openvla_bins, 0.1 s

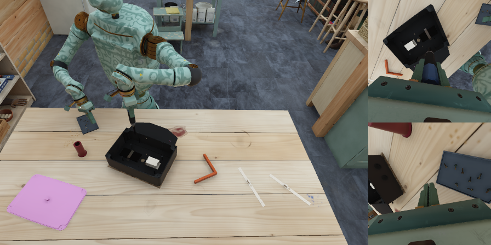R -528 -6 1313, 28 84 46, -75 -10 65, 2. L -242 -47 1034, -4 65 76, -41 -70 58, 27. Base. Camera 1083, 4 -65 -76

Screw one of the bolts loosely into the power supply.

130 127 124 136 155 129 0 112 120 132 126 140 143 1 128 128 128
